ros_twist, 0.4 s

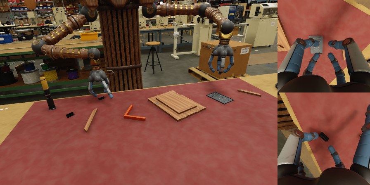R 450 -222 52, 0 0 -100, 54 -84 0, 58, tips 0 -38 178, 146 0 157, 0 39 179, -146 0 158. L 574 621 172, 0 0 -100, -91 41 0, 52, tips 0 35 179, 35 0 179, 0 -36 179, -35 0 179. Base. Camera 1596 -105 589, -89 13 -44, 17 98 -5

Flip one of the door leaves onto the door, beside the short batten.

right_twist: {linear: {x: -0.002, y: 0.000, z: -0.058}, angular: {x: 0.00, y: 0.00, z: 0.00}}
right_gripper: {position: 0.057}
right_thumb: {thumb_x: 0.000, thumb_y: 0.000, thumb_z: 0.000}
right_index: {index_x: 0.000, index_y: 0.000, index_z: 0.000}
right_middle: {middle_x: 0.000, middle_y: 0.000, middle_z: 0.000}
right_ring: {ring_x: 0.000, ring_y: 0.000, ring_z: 0.000}
left_twist: {linear: {x: 0.000, y: 0.000, z: 0.000}, angular: {x: 0.00, y: 0.00, z: 0.00}}
left_gripper: {position: 0.052}
left_thumb: {thumb_x: 0.000, thumb_y: 0.000, thumb_z: 0.000}
left_index: {index_x: 0.000, index_y: 0.000, index_z: 0.000}
left_middle: {middle_x: 0.000, middle_y: 0.000, middle_z: 0.000}
left_ring: {ring_x: 0.000, ring_y: 0.000, ring_z: 0.000}
cmd_vel: {linear: {x: 0.000, y: 0.000}, angular: {z: 0.000}}
